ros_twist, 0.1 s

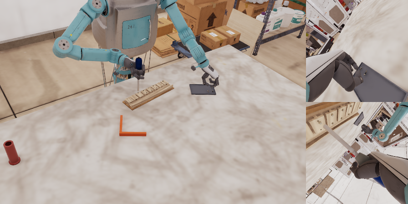R 506 -204 179, 94 -34 -2, 34 94 1, 0, tips 37 63 103, 19 34 73, 6 33 72. L 630 205 38, 0 0 -100, -79 -62 0, 0, tips 18 -36 107, 18 -58 108, 6 -43 74. Base. Camera 1548 -922 1060, -61 47 -64, 57 82 6

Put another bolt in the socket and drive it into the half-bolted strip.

right_twist: {linear: {x: 0.000, y: 0.000, z: 0.000}, angular: {x: 0.00, y: 0.00, z: 0.00}}
right_gripper: {position: 0.000}
right_thumb: {thumb_x: 0.000, thumb_y: 0.000, thumb_z: 0.000}
right_index: {index_x: 0.000, index_y: 0.000, index_z: 0.000}
right_middle: {middle_x: 0.000, middle_y: 0.000, middle_z: 0.000}
left_twist: {linear: {x: 0.013, y: -0.018, z: -0.075}, angular: {x: -0.01, y: 0.01, z: 0.25}}
left_gripper: {position: 0.000}
left_thumb: {thumb_x: 0.000, thumb_y: 0.000, thumb_z: 0.000}
left_index: {index_x: 0.000, index_y: 0.000, index_z: 0.000}
left_middle: {middle_x: 0.000, middle_y: 0.000, middle_z: 0.000}
cmd_vel: {linear: {x: 0.000, y: 0.000}, angular: {z: 0.00}}
